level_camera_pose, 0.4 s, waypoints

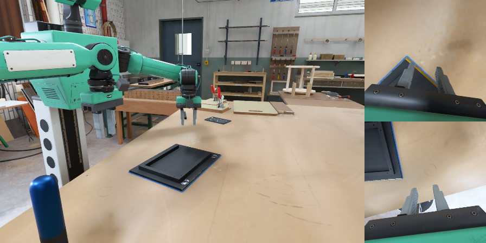R -220 203 597, 0 100 0, -44 0 -90, 32. L 30 286 986, 1 100 0, 100 -1 8, 44. Base. Camera 391, 0 28 96, 100 0 0
R445551399500600500456500410032 L508571496501600500600499508044 B500500500

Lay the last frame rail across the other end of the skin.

L509572520500600500575500566044
